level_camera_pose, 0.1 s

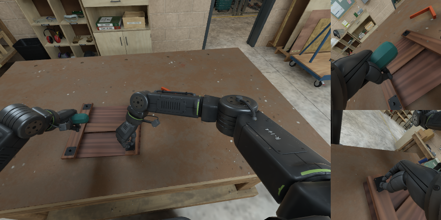R -142 544 287, -1 100 1, -74 0 -67, 0, tips 13 32 104, 14 48 105, 6 37 56, -9 35 50, -18 34 45. L -326 472 321, 9 100 1, 0 1 -100, 0, tips 14 -39 97, 19 -19 92, 5 -35 64, -8 -32 62, -19 -31 61. Base. Camera 598, 0 76 65, 100 0 0
R465636322499600501426500433000t500500500i500500500m500500500r500500500l500500500 L418618330509600501500501400000t500500500i500500500m500500500r500500500l500500500 B500500500

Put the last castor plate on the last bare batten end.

R465637322499600500426500433000t500505498i500495499l500500501 L418618330508600501500501400000t505486494i504517481m500499497r500498493l501498490
